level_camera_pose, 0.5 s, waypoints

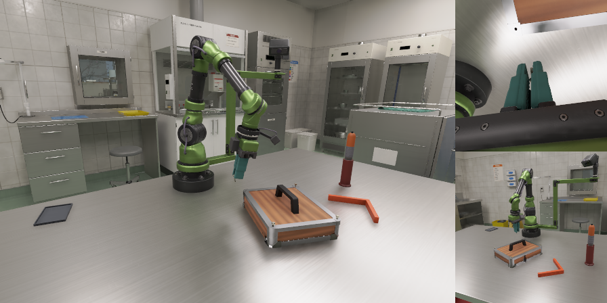R 37 260 733, -19 98 8, 24 12 -96, 8. Camera 386, 0 25 97, 100 -1 0
R509565433481598508524512404008

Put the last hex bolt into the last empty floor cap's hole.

R520574442467594495514500401007
